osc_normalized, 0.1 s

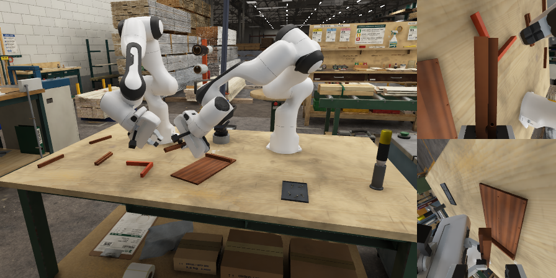R 513 -163 163, -9 77 -63, -35 -62 -70, 36. L 451 -76 135, -20 -69 -70, -36 -61 71, 18. Camera 1548 340 538, -92 -25 -31, -25 97 -2

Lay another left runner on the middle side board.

[0.004, -0.114, -0.007, -0.029, 0.010, 0.020, -0.01, 0.019, 0.011, -0.015, 0.019, -0.075, -0.063, 1.00]
